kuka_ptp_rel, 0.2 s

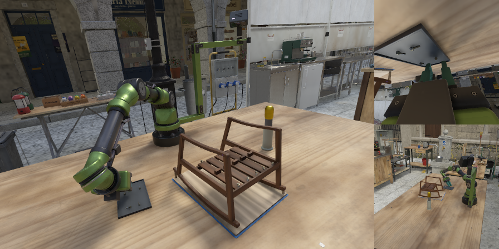R joints 40 65 5 55 -62 132 -59, 314 -291 34, -65 28 -71, -39 -92 0, 25. Camera 871 -317 416, -84 41 -35, 47 88 -9

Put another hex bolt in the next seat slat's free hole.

PTP_REL {A1 0.16, A2 0.30, A3 -0.04, A4 -0.21, A5 0.16, A6 -0.15, A7 0.15}
GRIP(14.2)
